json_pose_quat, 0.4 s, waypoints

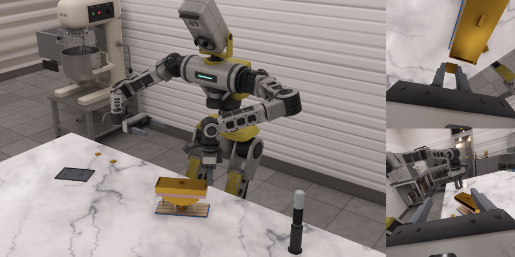R 410 -34 259, 0 100 0, 100 0 0, 92. L 451 279 156, 1 0 -100, -83 -56 -1, 25. Base. Camera 1642 1181 1031, -71 -58 -41, -63 78 -2
{"right": {"position": [0.410, -0.034, 0.259], "rotation": [0.501, -0.501, -0.500, -0.499], "gripper": 0.092}, "left": {"position": [0.451, 0.279, 0.156], "rotation": [0.004, -0.885, 0.466, -0.003], "gripper": 0.025}, "base": [0.000, 0.000, 0.000]}

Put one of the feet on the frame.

{"right": {"position": [0.410, -0.034, 0.258], "rotation": [0.499, -0.503, -0.501, -0.498]}, "left": {"position": [0.459, 0.271, 0.154], "rotation": [0.001, -0.869, 0.494, -0.005], "gripper": 0.000}}
